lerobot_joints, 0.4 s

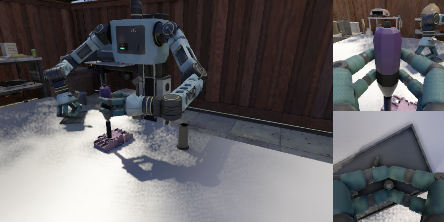R joints 41 37 -59 96 65 -81 34, 442 -115 2, -6 26 -96, 98 22 0, 0, tips 19 -6 109, 19 6 109, -19 7 108, -19 -6 108. L joints 26 41 -17 63 135 -78 -5, 554 250 175, 31 -95 -1, -95 -31 -1, 27, tips 19 20 131, 19 -23 131, -19 -23 131, -19 20 130. Torso joints 671. Base. Camera 998 734 375, -82 -47 -34, -50 87 1
{"right_j1.pos": 40.5, "right_j2.pos": 37.0, "right_j3.pos": -59.0, "right_j4.pos": 95.7, "right_j5.pos": 64.9, "right_j6.pos": -81.5, "right_j7.pos": 34.0, "right_grip.pos": 0, "right_thumb_x.pos": 18.6, "right_thumb_y.pos": -5.5, "right_thumb_z.pos": 108.7, "right_index_x.pos": 18.6, "right_index_y.pos": 6.5, "right_index_z.pos": 108.5, "right_middle_x.pos": -18.6, "right_middle_y.pos": 6.7, "right_middle_z.pos": 108.0, "right_ring_x.pos": -18.6, "right_ring_y.pos": -6.2, "right_ring_z.pos": 107.9, "left_j1.pos": 26.3, "left_j2.pos": 41.3, "left_j3.pos": -17.2, "left_j4.pos": 63.4, "left_j5.pos": 134.9, "left_j6.pos": -77.7, "left_j7.pos": -5.2, "left_grip.pos": 24, "left_thumb_x.pos": 18.9, "left_thumb_y.pos": 20.2, "left_thumb_z.pos": 130.5, "left_index_x.pos": 18.6, "left_index_y.pos": -23.1, "left_index_z.pos": 130.8, "left_middle_x.pos": -18.6, "left_middle_y.pos": -22.8, "left_middle_z.pos": 130.6, "left_ring_x.pos": -18.6, "left_ring_y.pos": 20.4, "left_ring_z.pos": 130.2, "t1.pos": 670.8, "forward.pos": 0.0, "left.pos": 0.0, "turn_left.pos": 0.0}

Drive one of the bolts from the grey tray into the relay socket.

{"right_j1.pos": 40.5, "right_j2.pos": 36.9, "right_j3.pos": -58.9, "right_j4.pos": 95.5, "right_j5.pos": 65.0, "right_j6.pos": -81.4, "right_j7.pos": 33.8, "right_grip.pos": 0, "right_thumb_x.pos": 18.6, "right_thumb_y.pos": -3.2, "right_thumb_z.pos": 107.1, "right_index_x.pos": 18.6, "right_index_y.pos": 2.7, "right_index_z.pos": 105.9, "right_middle_x.pos": -18.6, "right_middle_y.pos": 3.7, "right_middle_z.pos": 106.6, "right_ring_x.pos": -18.6, "right_ring_y.pos": -3.4, "right_ring_z.pos": 106.5, "left_j1.pos": 26.5, "left_j2.pos": 41.1, "left_j3.pos": -17.4, "left_j4.pos": 62.8, "left_j5.pos": 134.7, "left_j6.pos": -78.0, "left_j7.pos": -5.3, "left_grip.pos": 11, "left_thumb_x.pos": 18.7, "left_thumb_y.pos": -3.2, "left_thumb_z.pos": 121.0, "left_index_x.pos": 19.6, "left_index_y.pos": 14.9, "left_index_z.pos": 109.8, "left_middle_x.pos": -17.6, "left_middle_y.pos": 16.2, "left_middle_z.pos": 108.6, "left_ring_x.pos": -17.6, "left_ring_y.pos": -17.6, "left_ring_z.pos": 107.2, "t1.pos": 670.4, "forward.pos": 0.1, "left.pos": 0.1, "turn_left.pos": 0.0}
